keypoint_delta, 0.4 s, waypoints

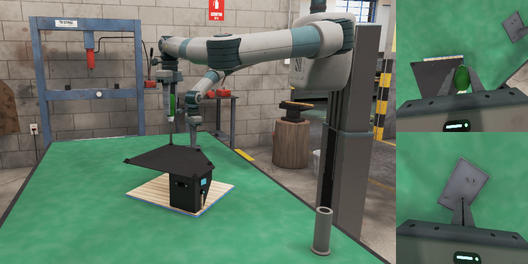R -26 471 1636, 0 100 0, -41 0 91, 2. L -112 218 1260, 0 100 0, 48 1 88, 36. Base. Camera 486, 0 24 97, 100 0 0

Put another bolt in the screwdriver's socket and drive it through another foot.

R499501500500500504504500496 L500503500494501492505501509 B500501500
